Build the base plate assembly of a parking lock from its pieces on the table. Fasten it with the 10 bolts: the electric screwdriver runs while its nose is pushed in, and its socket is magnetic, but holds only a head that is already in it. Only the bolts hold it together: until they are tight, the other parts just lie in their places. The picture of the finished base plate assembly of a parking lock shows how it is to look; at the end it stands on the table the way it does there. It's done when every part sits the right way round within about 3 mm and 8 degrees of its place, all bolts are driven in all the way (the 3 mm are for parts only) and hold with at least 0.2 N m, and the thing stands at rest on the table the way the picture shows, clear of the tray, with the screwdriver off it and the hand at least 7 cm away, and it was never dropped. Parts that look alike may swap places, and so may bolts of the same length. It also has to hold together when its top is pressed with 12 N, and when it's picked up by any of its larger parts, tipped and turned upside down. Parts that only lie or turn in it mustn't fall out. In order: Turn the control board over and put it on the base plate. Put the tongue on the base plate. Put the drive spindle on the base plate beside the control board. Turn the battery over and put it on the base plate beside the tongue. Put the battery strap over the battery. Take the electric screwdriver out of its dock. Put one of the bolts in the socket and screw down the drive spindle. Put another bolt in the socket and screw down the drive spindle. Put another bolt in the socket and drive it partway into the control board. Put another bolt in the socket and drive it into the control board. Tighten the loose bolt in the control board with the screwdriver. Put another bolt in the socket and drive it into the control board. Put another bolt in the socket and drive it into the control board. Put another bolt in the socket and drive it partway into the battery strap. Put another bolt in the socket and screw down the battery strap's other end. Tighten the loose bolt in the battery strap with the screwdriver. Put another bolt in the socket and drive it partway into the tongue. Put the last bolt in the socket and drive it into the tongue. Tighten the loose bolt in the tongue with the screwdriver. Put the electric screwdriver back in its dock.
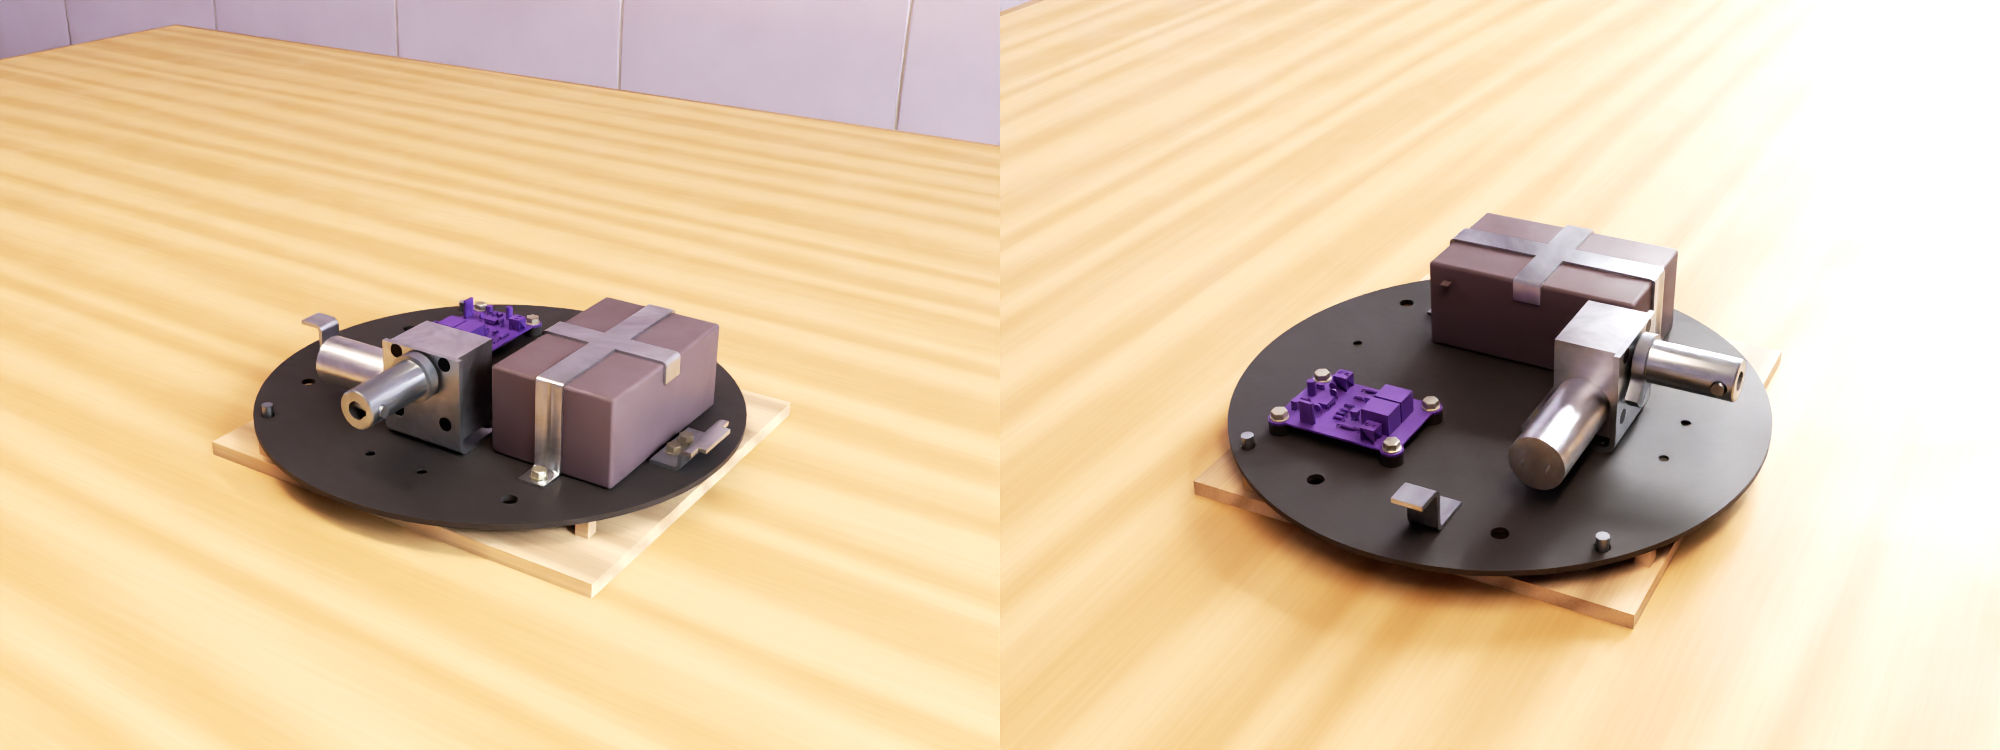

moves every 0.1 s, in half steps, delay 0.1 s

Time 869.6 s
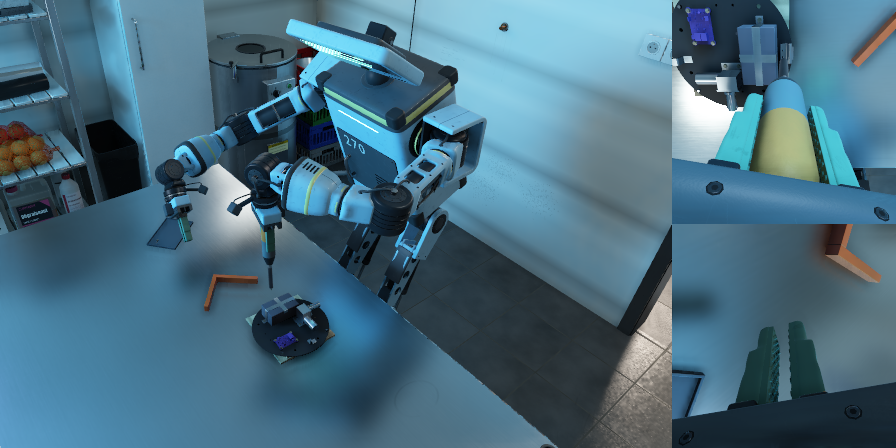C536 R400758569530576442552436443010e432709661 L469718516503600495463505593034e541670498

R418516544506440568500e485466486 L500532500
R421514542511438564500 L498518501
R420514540515438559500
R430516533515444549500
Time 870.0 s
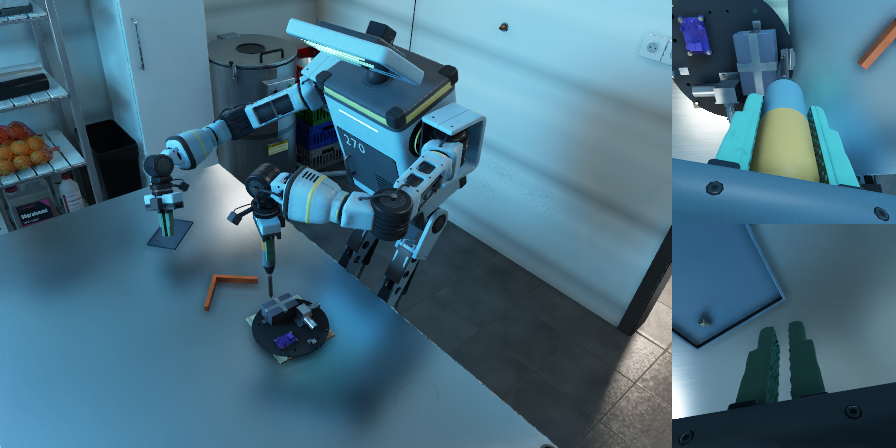C536 R384761578514588455591470470010e429702658 L469724516503600495465505594034e542674498

R446508525511458534500
R468506514507474522500
R485502506504488512500
hold
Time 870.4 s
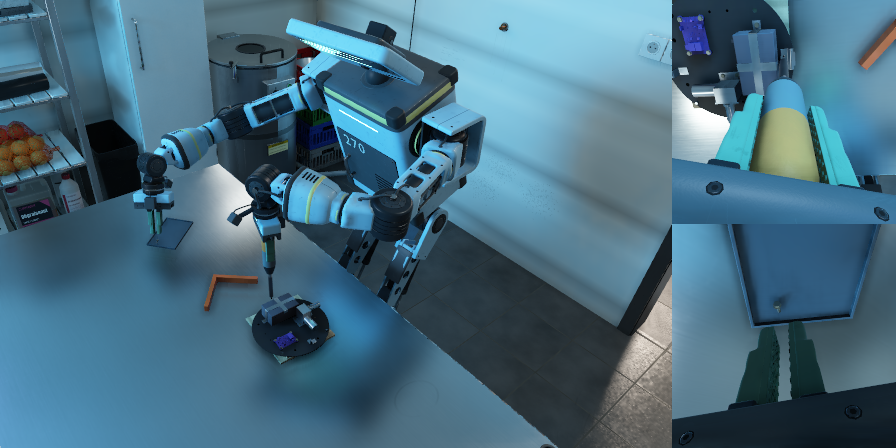C536 R372764583502594465600498500010e428699653 L469725516503600495465505594034e542674498

hold
hold
hold
hold
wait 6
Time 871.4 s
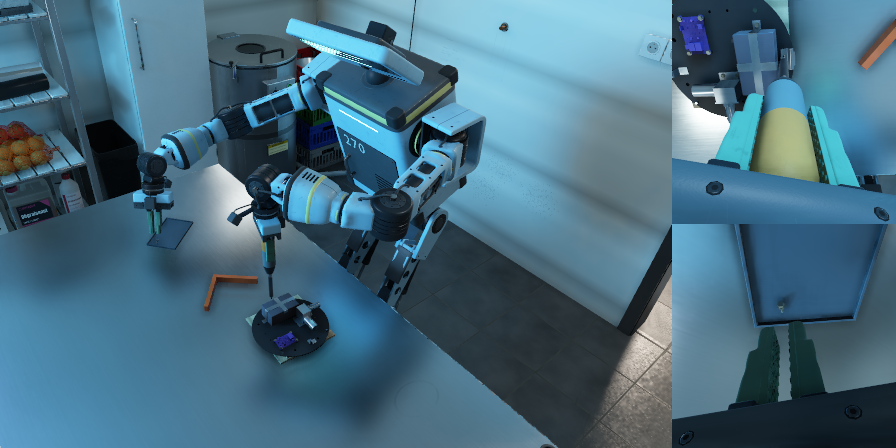C536 R372764584501594466600500502010e428698653 L469725516503600495465505594034e542674498

hold
hold
hold
hold
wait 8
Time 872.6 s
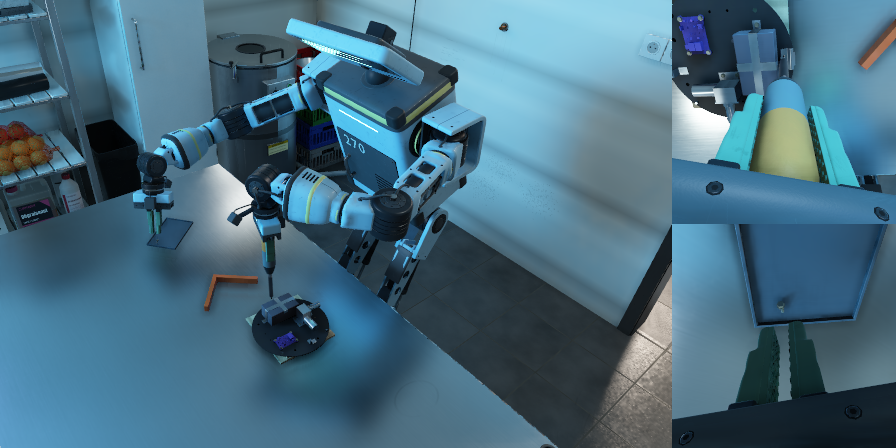C536 R372764584501594466600500502010e428698653 L469725516503600495465505594034e542674498

hold
hold
hold
hold
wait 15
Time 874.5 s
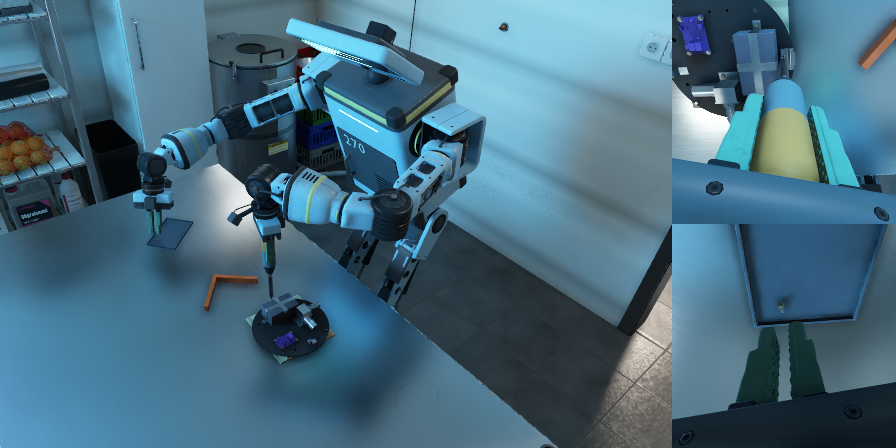C536 R372764584501594466600500502010e428698653 L469725516503600495465505594034e542674498

hold
hold
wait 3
L502508499
L502520499
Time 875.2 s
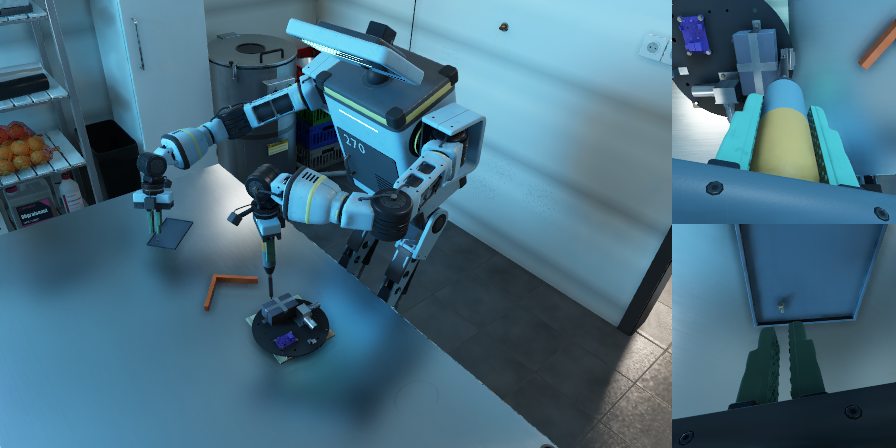C536 R372764584501594466600500502010e428698653 L469725516503600495465505594034e542674498

L500522497
L500516497
L502508499
hold
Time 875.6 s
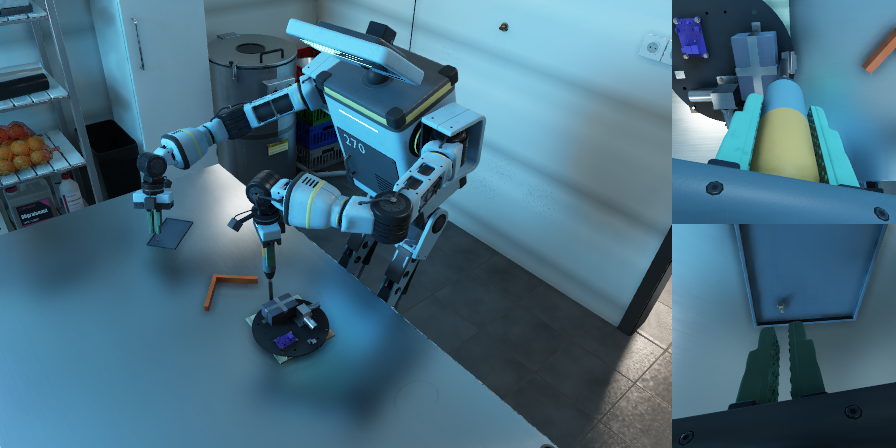C536 R372764584501594466600500502010e428698653 L469728516503600495465505594034e543676498

hold
hold
hold
hold
hold
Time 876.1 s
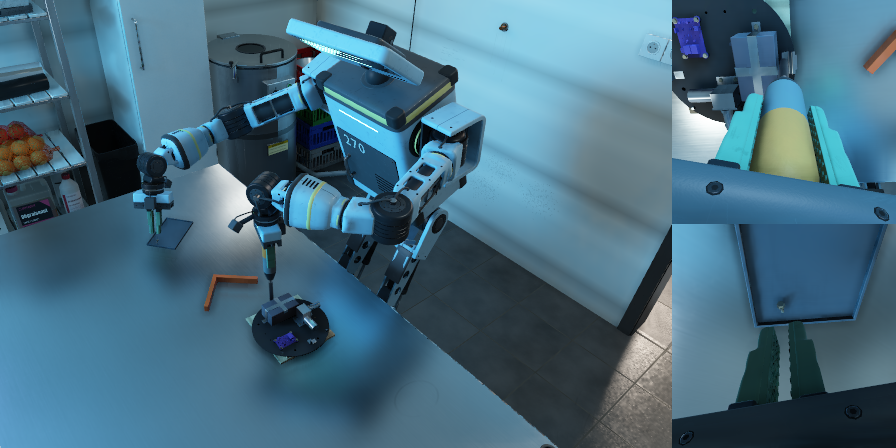C536 R372764584501594466600500502010e428698653 L470729515503600495465505594034e543677498

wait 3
L500500500
hold
L503502500
L503504500
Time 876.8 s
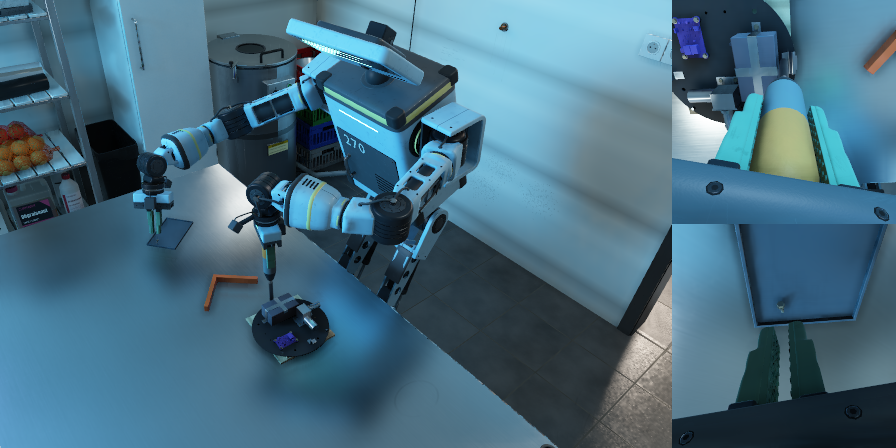C536 R372764584501594466600500502010e428698653 L470730515503600495465505594034e543677498

L501504502
L500504500
hold
hold
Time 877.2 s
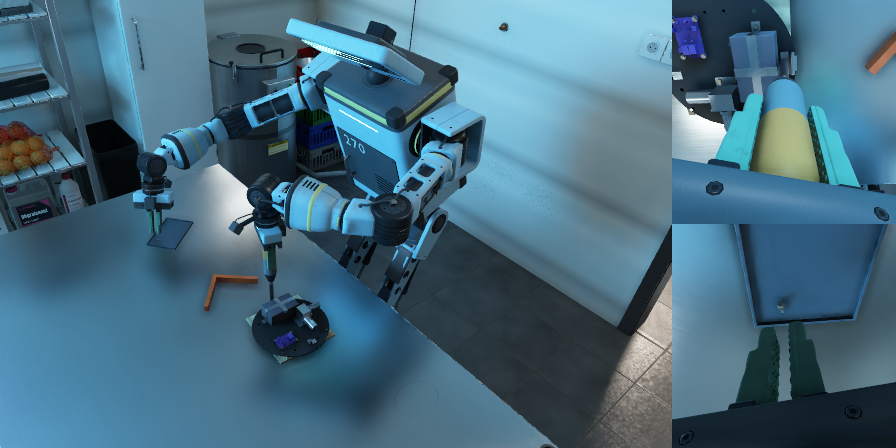C536 R372764584501594466600500502010e428698653 L470731516503600495465505594034e543677498

L500500497
hold
L502502499
L500502500
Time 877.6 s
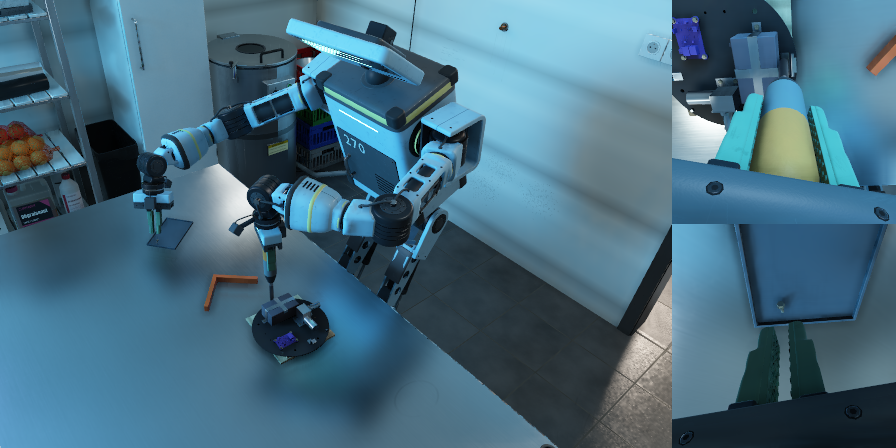C536 R372764584501594466600500502010e428698653 L470731515503600495465505594034e543678498

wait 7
R500500500
hold
hold
hold
L501498502
hold
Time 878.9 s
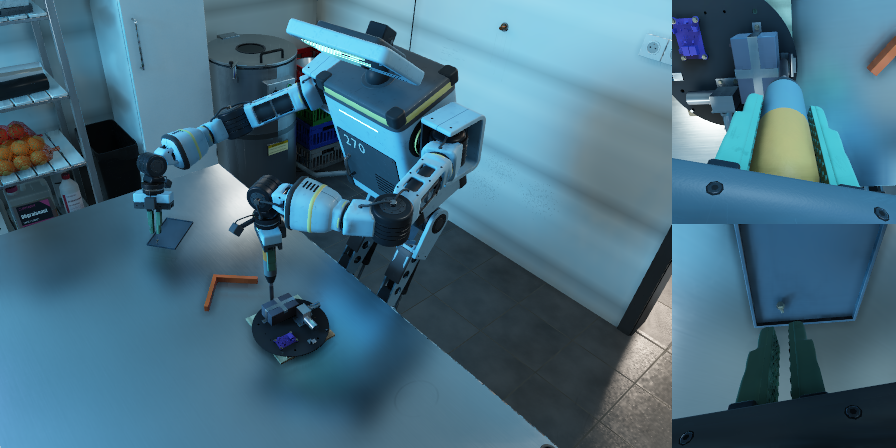C536 R372764584501594466600500502010e428698653 L470732515503600495465505594034e543678498

L498496501
L498498501
L500500500
hold
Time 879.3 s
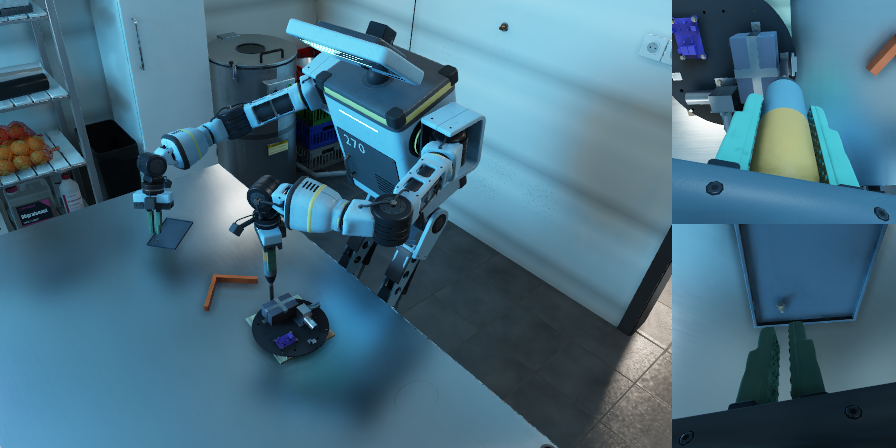C536 R372764584501594466600500502010e428698653 L470732515503600495465505594034e543678498

hold
hold
hold
hold
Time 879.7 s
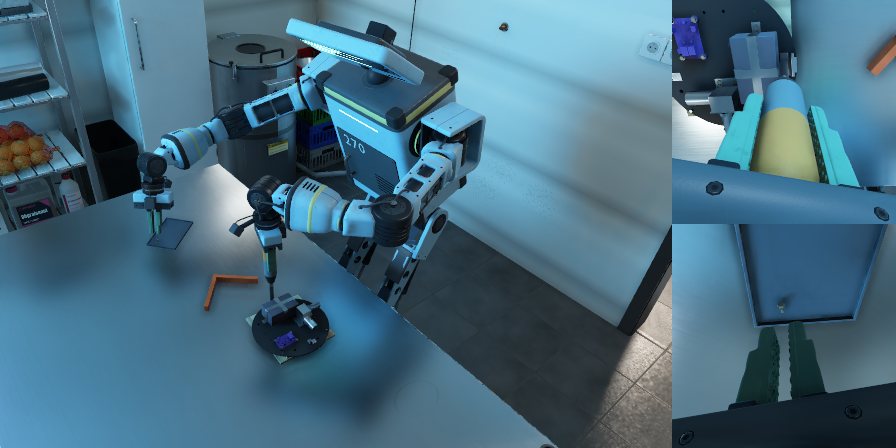C536 R372764584501594466600500502010e428698653 L470732515503600495465505594034e543678498

hold
hold
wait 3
L500500500
L500502500
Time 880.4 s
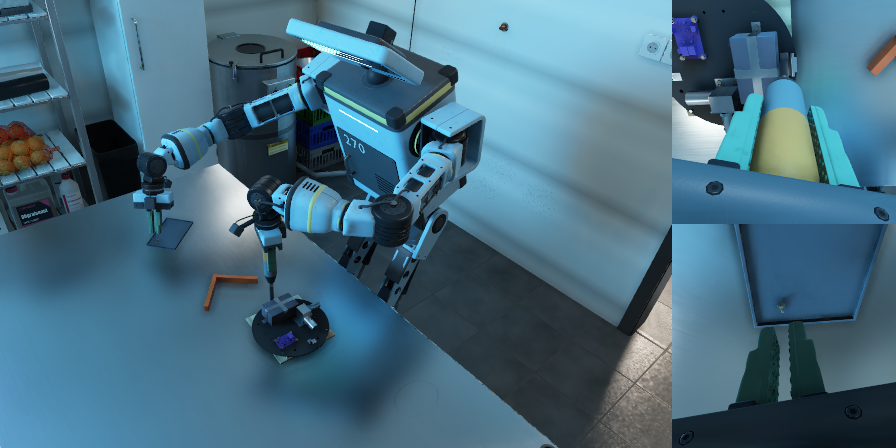C536 R372764584501594466600500502010e428698653 L470732515503600495465505594034e543678498

L500504500
L500506500
L500508500
L500508500
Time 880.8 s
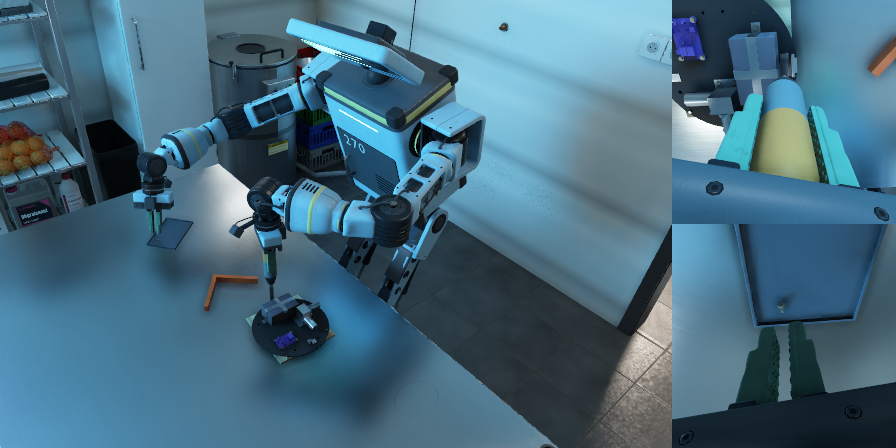C536 R372764584501594466600500502010e428698653 L470733515503600496465505594034e543678498

L502508499
hold
hold
hold
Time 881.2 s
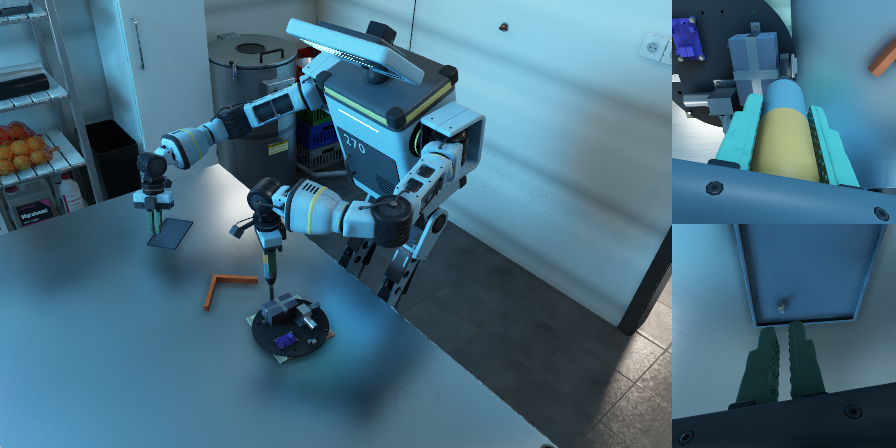C536 R372764584501594466600500501010e428698653 L470733515503600496465505594034e543679498

hold
hold
hold
hold
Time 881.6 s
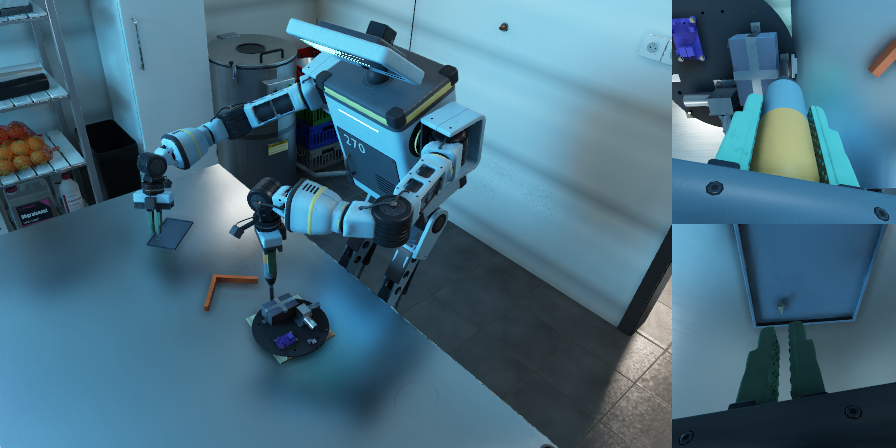C536 R372764584501594466600500502010e428698653 L470733515503600495465505594034e543679498

hold
hold
hold
hold
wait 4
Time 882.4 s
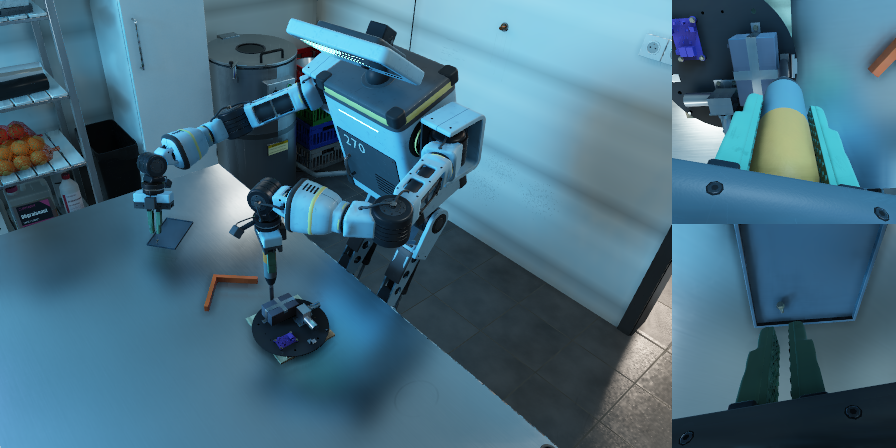C536 R372764584501594466600500502010e428698653 L470733515503600495465505594034e543679498

L500506500
L500508500
hold
hold
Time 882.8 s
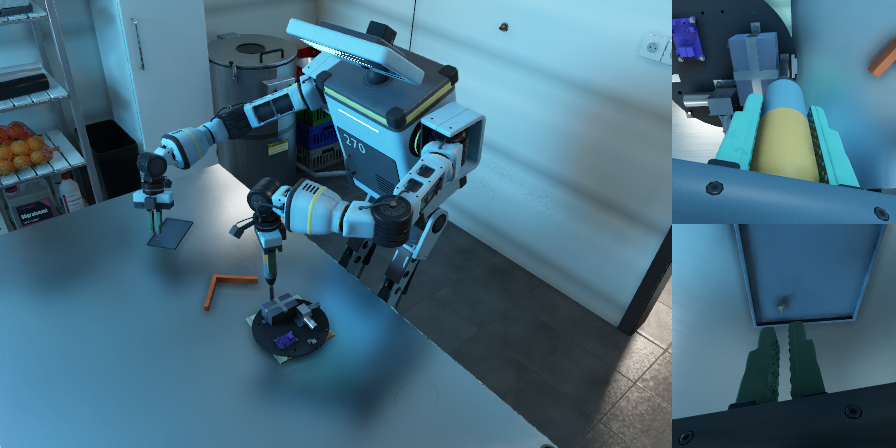C536 R372764584501594466600500502010e428698653 L470734515503600495465505594034e543679498

L502506499
hold
hold
hold
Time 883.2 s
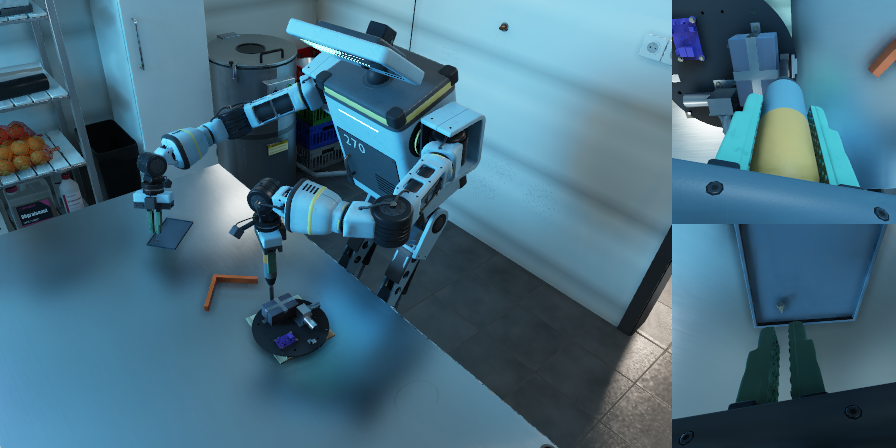C536 R372764584501594466600500501010e428698653 L470734515503600495465505594034e543679498

hold
hold
hold
hold
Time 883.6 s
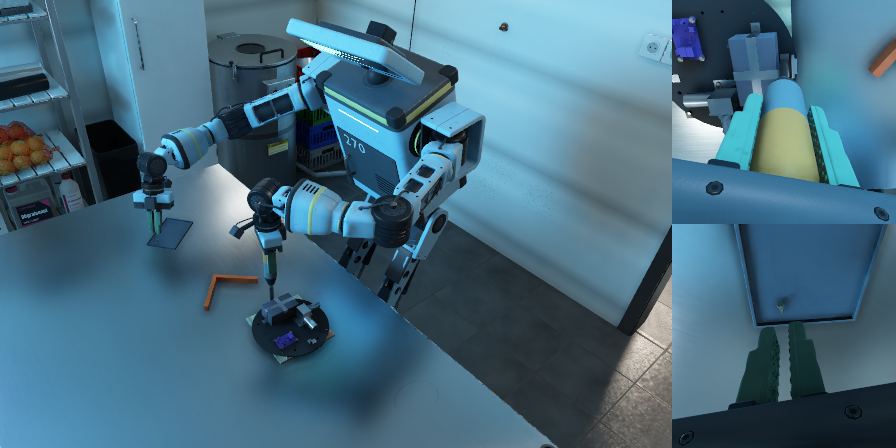C536 R372764584501594466600500502010e428698653 L470734515503600496465505594034e543679498

hold
hold
hold
hold
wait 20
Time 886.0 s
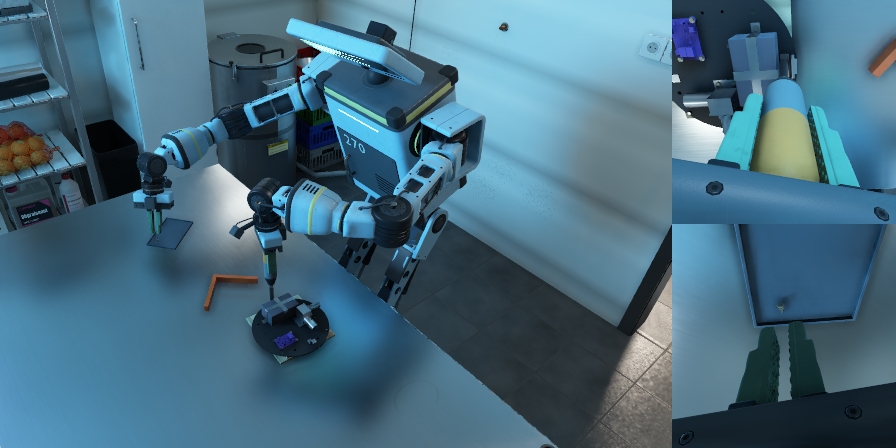C536 R372764584501594466600500502010e428698653 L470734515503600496465505594034e543679498

hold
hold
hold
hold
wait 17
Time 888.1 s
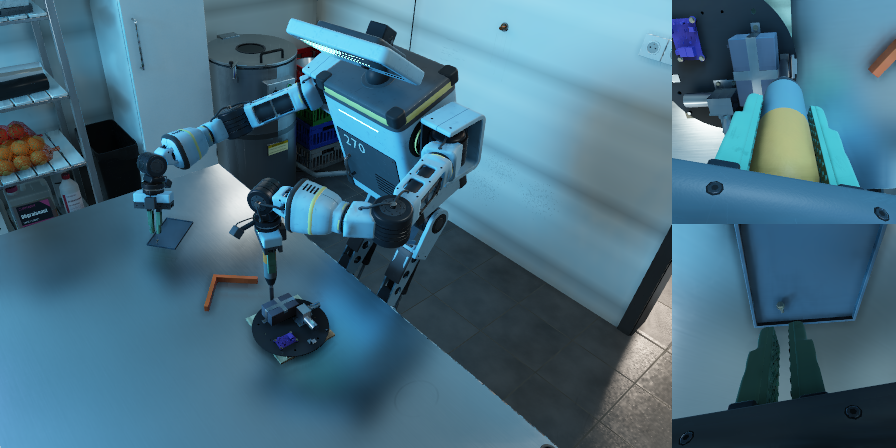C536 R372764584501594466600500502010e428698653 L470734515503600496465505594034e543679498

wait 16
R500502500
R500512497500502500500
R499522496500504500500
R501530494
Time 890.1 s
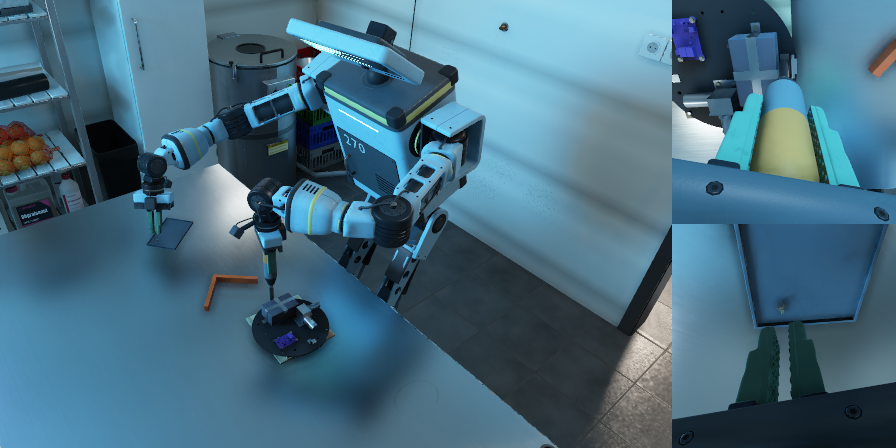C536 R372765584500594466600500501010e428699653 L470734515503600495465505594034e543679498

R500532493500502500500
R499526496500502500500
R502516499
R500508500
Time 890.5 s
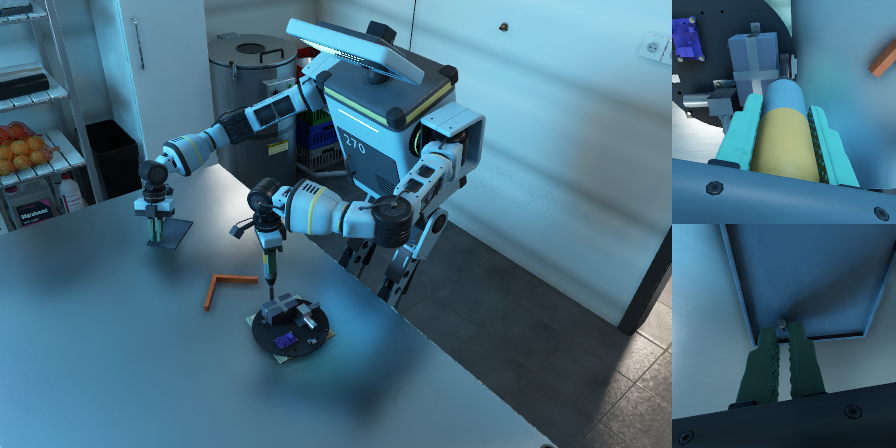C536 R372771582500594466600500499010e430701649 L470734515503600496465505594034e543679498

hold
hold
R500500500500500500497
hold
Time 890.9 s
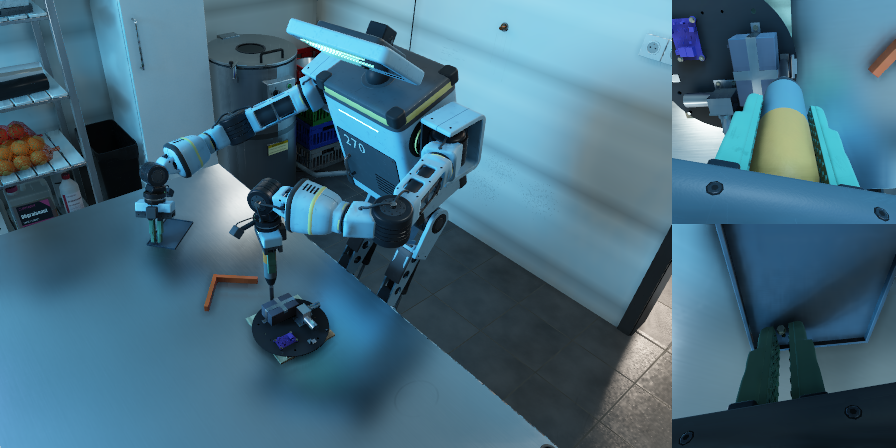C536 R372772583500594466600500499010e430701649 L470734515503600496465505594034e543679498

hold
hold
hold
hold
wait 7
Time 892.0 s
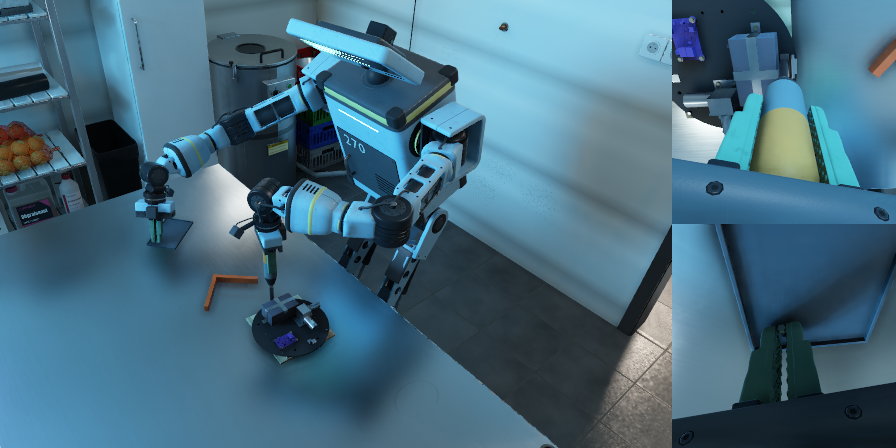C536 R372772583500594466600500499007e430701649 L470734515503600496465505594034e543679498

hold
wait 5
R500498500
R500492500
R505490506
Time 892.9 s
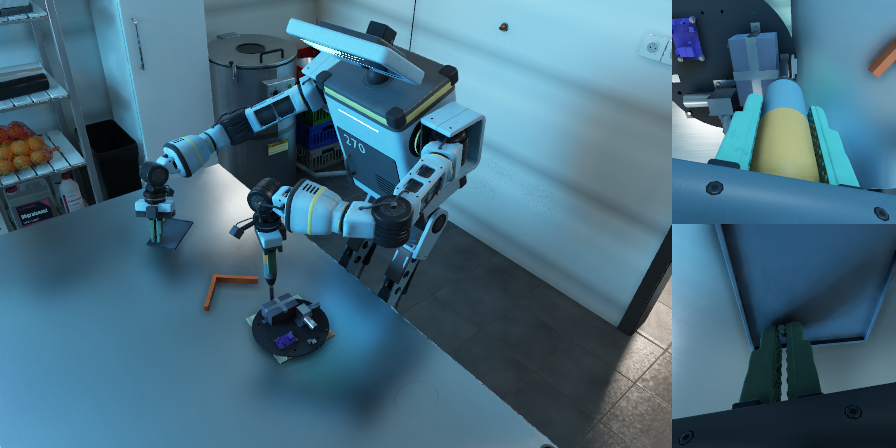C536 R372771583500594466600500499007e430701649 L470734515503600496465505594034e543679498

R514490515
R525496524
R532500529e493506568
R526504525 Le500498497
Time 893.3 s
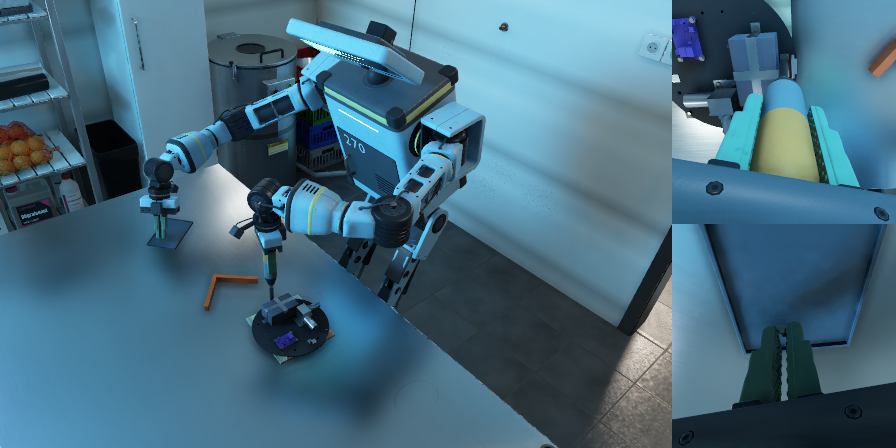C536 R376769586499594466600500499007e429702657 L470734515503600496465505594034e543679498

R516510515
R508510504
R504510502
R501508502500500500503
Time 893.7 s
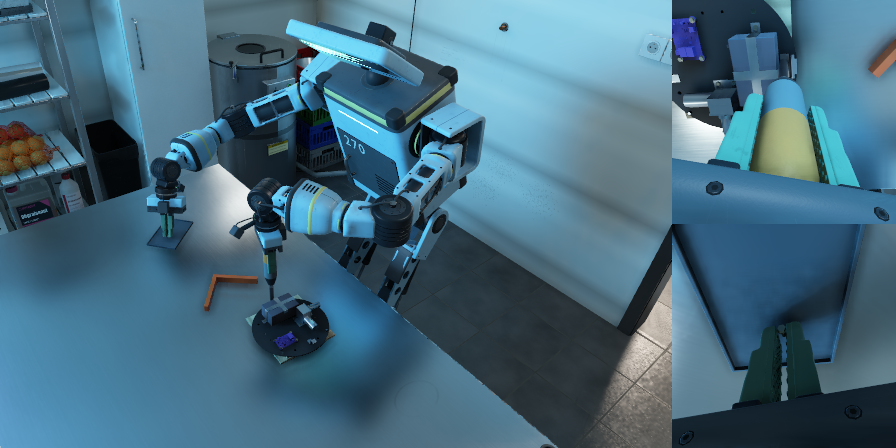C536 R379771589500594466600500499007e429703665 L470734515503600495465505594034e543678498

hold
R500500500
R500494500
R499486498504500499500
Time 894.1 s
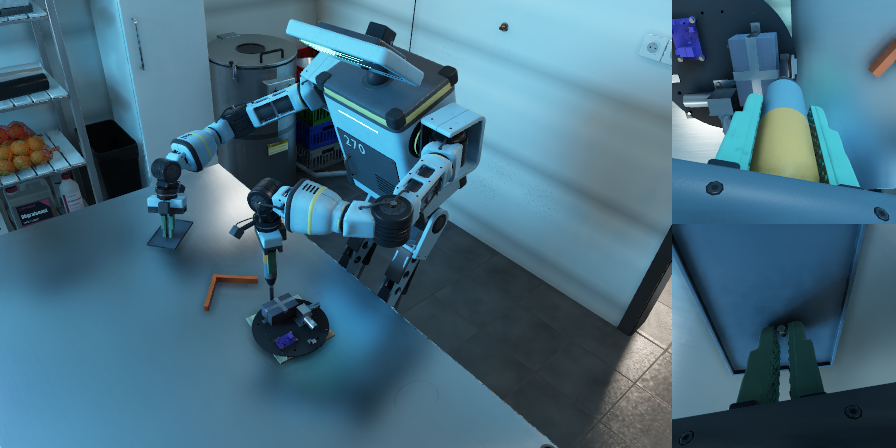C536 R380772589500594465600500499009e429703665 L470734515503600495465505594034e543678498

R499478498514500499500
R501478494527500500500
R500478490537500499500
R500480490540500500500
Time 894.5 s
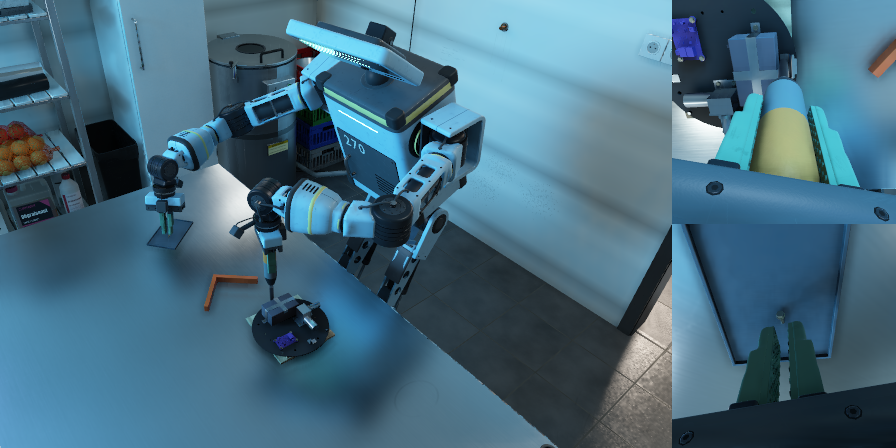C536 R380767589500598479600500499009e428700661 L470734515503600495465505594034e543678498

R500486493533500500500
R499492496520500500500
R499498498510500500500
R500500500
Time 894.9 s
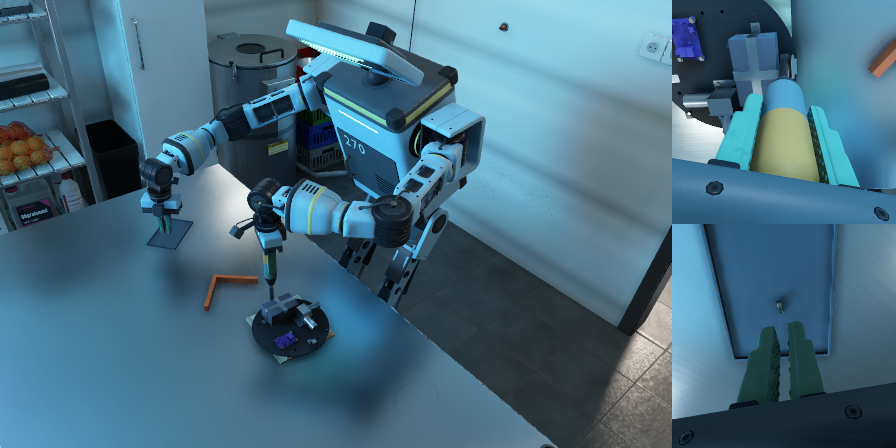C536 R379765587500600499600500499009e428696646 L470734515503600496465505594034e543678497

hold
hold
hold
hold
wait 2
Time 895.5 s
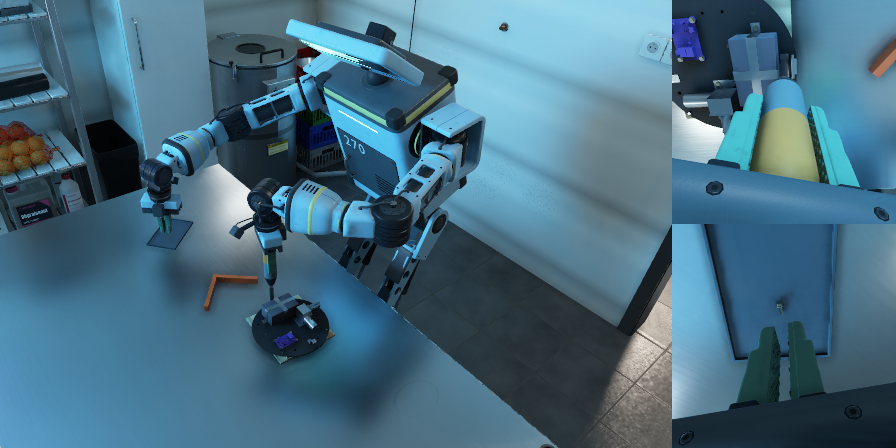C536 R380765587500600500600500499009e428696645 L470734515503600495465505594034e543678498

hold
hold
hold
hold
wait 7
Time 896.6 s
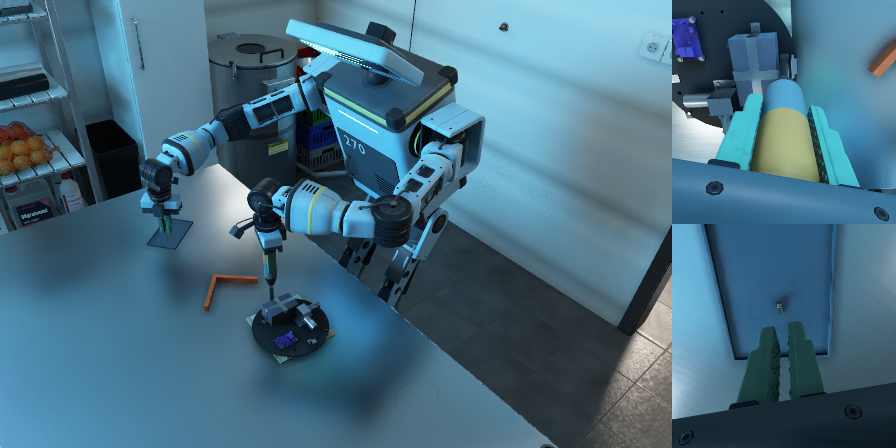C536 R380765587500600500600500499009e428696645 L470734515503600495465505594034e543678498

hold
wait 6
R500506500
R500514500
R500524500
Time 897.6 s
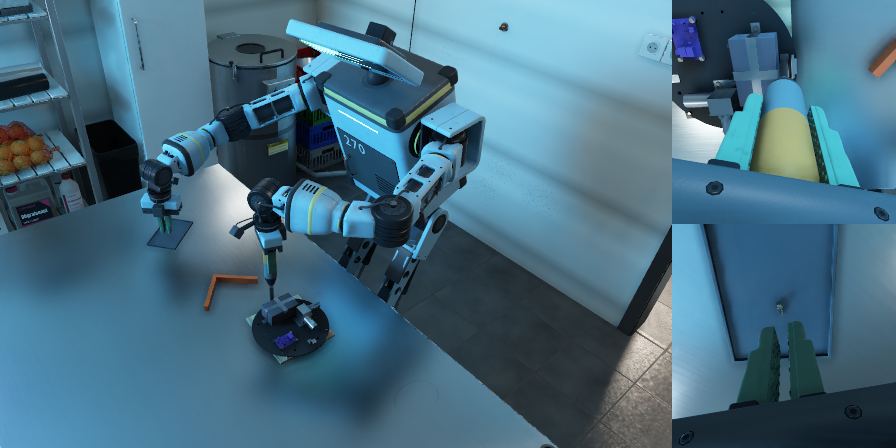C536 R380765587500600500600500499009e428696645 L470734515503600495465505594034e543678498

R500532500
R500530503
R500522500
R500514500
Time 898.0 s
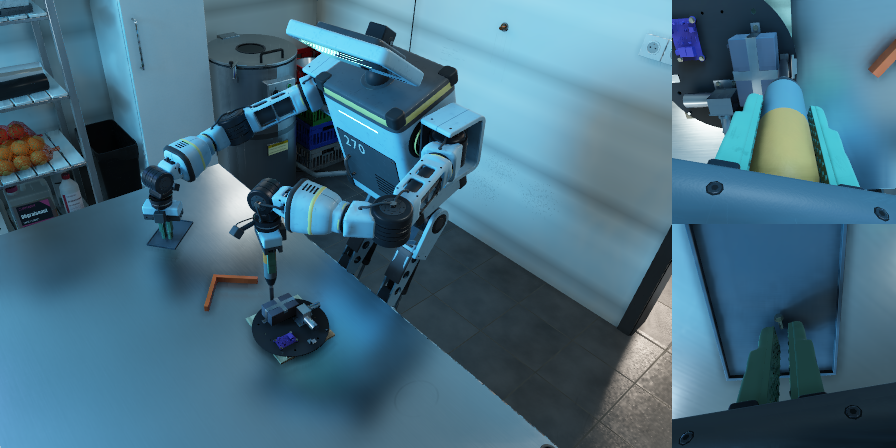C536 R380771588500600500600500499009e430698643 L470734515503600495465505594034e543678498

R500510500
hold
hold
R500506500500500500497
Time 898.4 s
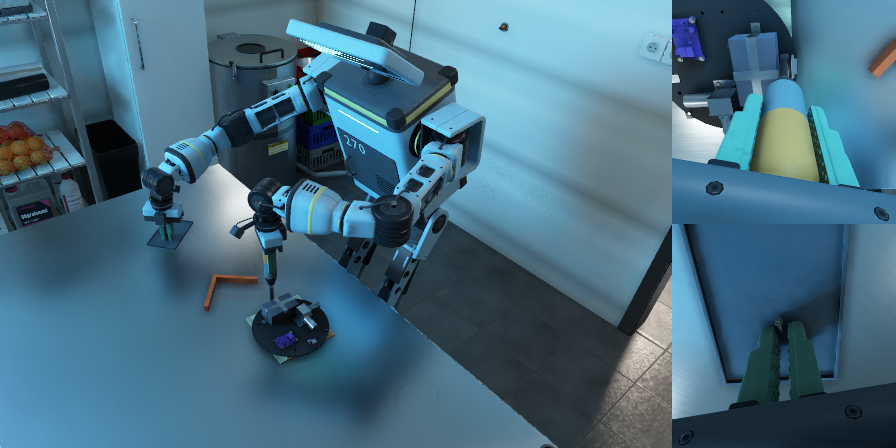C536 R380773588500600500600500499009e430699642 L470734515502600495465505594034e543678498

hold
R500506500500500500497
hold
hold
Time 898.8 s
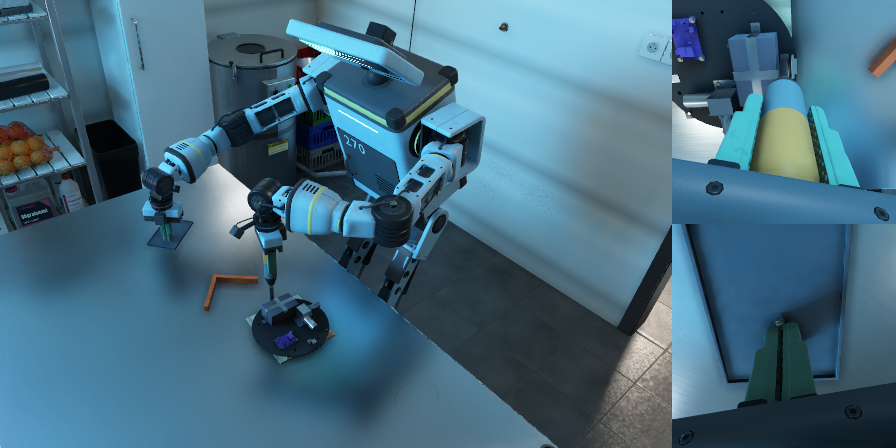C536 R379773588500600500600500499002e430699642 L470734515502600495465505594034e543678498

R500506500500500500504
hold
hold
hold
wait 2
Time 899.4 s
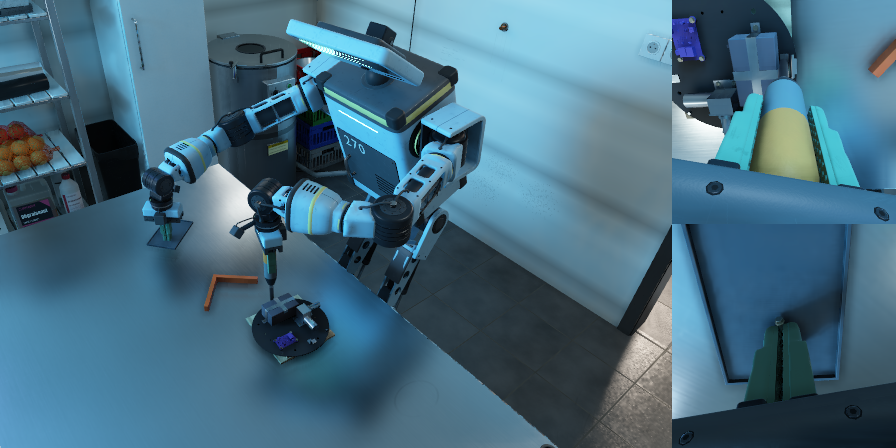C536 R379773588500600500600500499002e430699642 L470734515502600495465505594034e543678498

hold
hold
hold
hold
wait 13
